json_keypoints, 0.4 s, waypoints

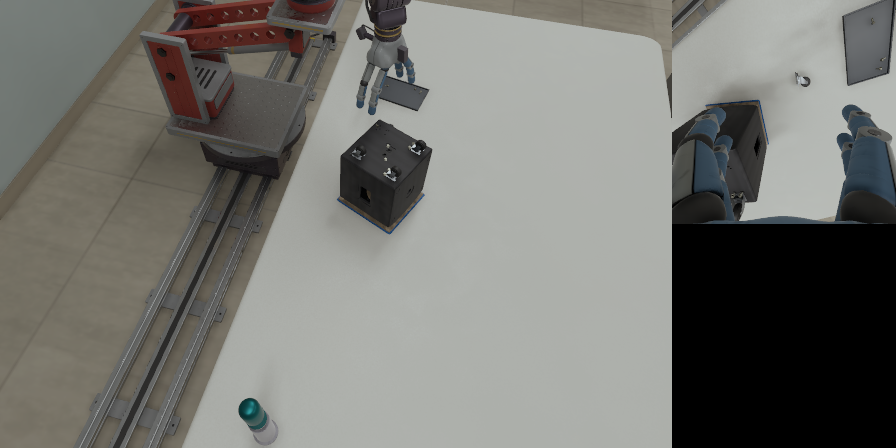R 645 -477 186, 8 -4 -100, 46 89 0, 126, tips 19 -73 147, 18 74 147, -18 73 147, -18 -73 147. Base. Camera 774 -1386 1001, -15 52 -84, 96 27 0
{"arm": {"points": [635.7, -471.6, 305.8, 610.9, -541.2, 186.3, 678.7, -411.9, 186.1], "thumb": [18.7, -73.5, 146.5], "index": [18.4, 73.5, 146.8], "middle": [-18.4, 73.2, 146.8], "ring": [-18.4, -73.5, 146.8]}, "base": [0.0, 0.0, 0.000]}

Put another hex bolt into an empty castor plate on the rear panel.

{"arm": {"points": [638.7, -475.0, 310.2, 600.5, -520.4, 189.2, 696.6, -443.9, 192.5], "thumb": [18.7, -58.1, 146.7], "index": [18.4, 58.0, 147.0], "middle": [-18.4, 57.6, 147.0], "ring": [-18.4, -58.0, 147.0]}}
